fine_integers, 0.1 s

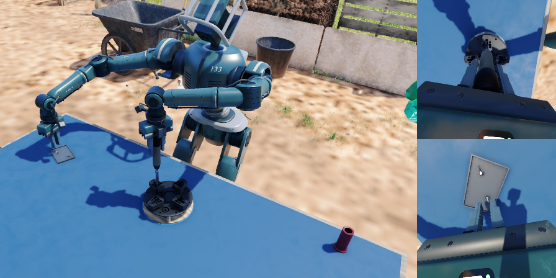R 502 -519 56, 0 2 -100, 99 12 0, 15. L 484 25 246, 0 0 -100, -91 41 0, 35. Base. Camera 1268 615 980, -74 -36 -57, -48 87 7
50158,-51932,5635,-20721,-23432,-140,1525,48372,2475,24556,-17063,26345,-54,3460,0,0,0

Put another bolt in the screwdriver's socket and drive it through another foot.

50280,-52241,3630,-20673,-23610,14,1525,48346,2472,24666,-17062,26350,-57,24,1,16,1
